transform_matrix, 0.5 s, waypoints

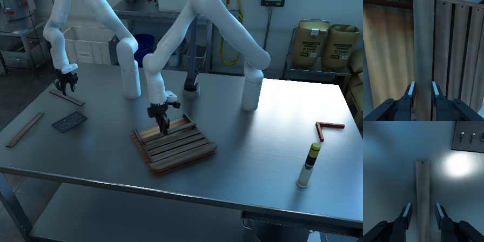R 181 -650 65, 0 0 -100, 92 -39 0, 44. L 418 -58 68, 14 15 -98, 78 60 20, 30. Camera 1415 219 914, -78 -15 -61, -19 98 0
right matrix: 0.390 0.921 -0.005 0.181 0.921 -0.390 -0.002 -0.650 -0.004 -0.003 -1.000 0.065; gripper: 0.044
left matrix: -0.614 0.776 0.144 0.418 0.789 0.597 0.147 -0.058 0.028 0.204 -0.979 0.068; gripper: 0.030

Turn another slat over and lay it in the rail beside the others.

right matrix: 0.378 0.926 0.004 0.177 0.926 -0.378 0.000 -0.663 0.001 0.004 -1.000 0.033
left matrix: -0.614 0.776 0.143 0.421 0.789 0.597 0.148 -0.060 0.030 0.203 -0.979 0.064; gripper: 0.021
